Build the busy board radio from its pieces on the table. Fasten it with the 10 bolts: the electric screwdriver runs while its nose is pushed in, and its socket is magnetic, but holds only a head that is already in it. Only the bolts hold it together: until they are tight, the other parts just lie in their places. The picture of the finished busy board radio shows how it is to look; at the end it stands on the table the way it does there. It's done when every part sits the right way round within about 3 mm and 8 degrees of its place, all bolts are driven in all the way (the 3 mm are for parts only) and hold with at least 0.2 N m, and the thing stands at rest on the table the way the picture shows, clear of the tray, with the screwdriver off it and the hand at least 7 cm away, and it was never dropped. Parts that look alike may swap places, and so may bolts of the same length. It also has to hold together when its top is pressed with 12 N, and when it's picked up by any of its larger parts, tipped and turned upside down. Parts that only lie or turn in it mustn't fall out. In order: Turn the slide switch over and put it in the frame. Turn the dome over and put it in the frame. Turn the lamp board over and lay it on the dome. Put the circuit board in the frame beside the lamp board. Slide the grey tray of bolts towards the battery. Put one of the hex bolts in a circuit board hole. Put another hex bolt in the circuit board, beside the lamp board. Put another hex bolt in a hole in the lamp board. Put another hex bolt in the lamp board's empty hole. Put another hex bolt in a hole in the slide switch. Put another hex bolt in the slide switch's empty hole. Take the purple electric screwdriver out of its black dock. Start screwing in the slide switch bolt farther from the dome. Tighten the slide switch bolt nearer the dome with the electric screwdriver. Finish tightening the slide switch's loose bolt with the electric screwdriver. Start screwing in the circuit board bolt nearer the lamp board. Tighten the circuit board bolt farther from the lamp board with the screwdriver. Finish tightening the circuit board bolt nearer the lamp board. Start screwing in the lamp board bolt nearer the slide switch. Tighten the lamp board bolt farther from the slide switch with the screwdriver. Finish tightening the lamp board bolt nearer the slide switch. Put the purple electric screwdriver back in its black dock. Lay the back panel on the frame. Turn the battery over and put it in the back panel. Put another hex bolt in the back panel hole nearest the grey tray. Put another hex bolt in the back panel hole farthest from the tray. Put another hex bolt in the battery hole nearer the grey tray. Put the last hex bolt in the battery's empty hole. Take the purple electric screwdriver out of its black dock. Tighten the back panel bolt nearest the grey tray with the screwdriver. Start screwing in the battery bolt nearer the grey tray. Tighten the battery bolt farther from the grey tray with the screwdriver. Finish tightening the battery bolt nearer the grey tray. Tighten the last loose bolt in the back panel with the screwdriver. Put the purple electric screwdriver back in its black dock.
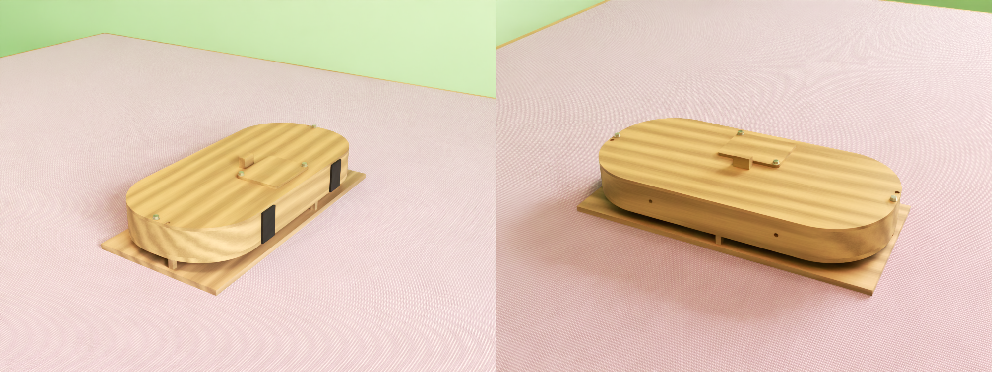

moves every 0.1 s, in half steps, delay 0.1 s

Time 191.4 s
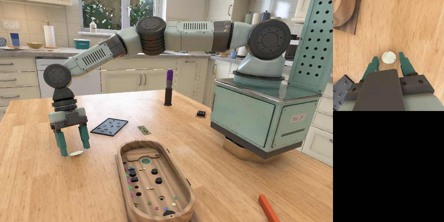C520 R435588388524594476431499428059e488499434

hold
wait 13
R501504497
R501508497
hold
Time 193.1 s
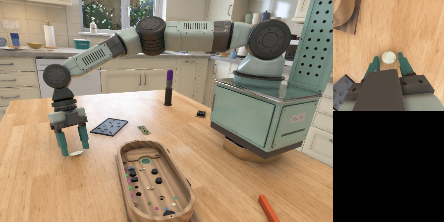C520 R435588388524594477431500428054e488499433

hold
R500500500500500500497
hold
hold
